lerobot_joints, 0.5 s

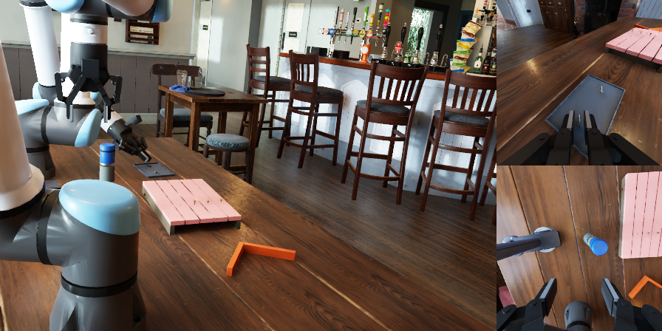R joints 58 -21 116 96 90 -22, 126 -60 1044, 0 0 -100, 98 -17 0, 64. L joints -61 5 152 126 41 51, 431 434 801, 50 -67 -56, -80 -60 0, 13. Camera -118 -1096 1239, 52 81 -27, 85 -52 10
{"right_j1.pos": 58.4, "right_j2.pos": -21.0, "right_j3.pos": 116.5, "right_j4.pos": 96.0, "right_j5.pos": 90.2, "right_j6.pos": -21.5, "right_grip.pos": 75, "left_j1.pos": -60.7, "left_j2.pos": 5.0, "left_j3.pos": 152.0, "left_j4.pos": 125.7, "left_j5.pos": 40.6, "left_j6.pos": 51.3, "left_grip.pos": 15}

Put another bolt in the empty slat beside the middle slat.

{"right_j1.pos": 58.4, "right_j2.pos": -21.0, "right_j3.pos": 116.5, "right_j4.pos": 96.0, "right_j5.pos": 90.2, "right_j6.pos": -21.6, "right_grip.pos": 75, "left_j1.pos": -60.9, "left_j2.pos": 7.7, "left_j3.pos": 154.1, "left_j4.pos": 132.6, "left_j5.pos": 39.8, "left_j6.pos": 53.7, "left_grip.pos": 15}
